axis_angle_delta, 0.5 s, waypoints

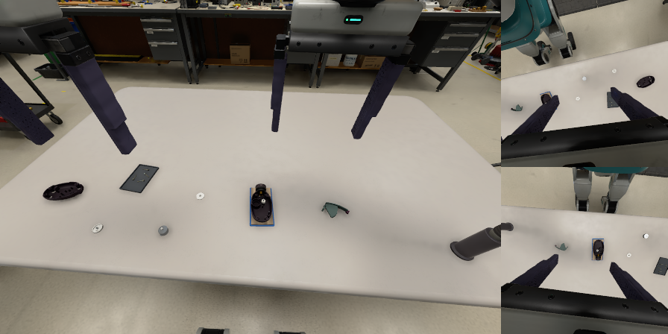R 429 -102 320, 0 0 -100, 11 99 0, 128. L 359 255 340, 0 0 -100, 11 99 0, 128. Base. Head 2 47. Camera 149 2 513, 68 2 -73, 3 -100 0

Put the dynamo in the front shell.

right position: 0.4 2.2 0.0; rotation: 0.03 0.03 1.00 2.7
left position: -1.2 1.8 0.0; rotation: -0.15 -0.02 0.99 2.5
base: 0.0 0.0 -9.2
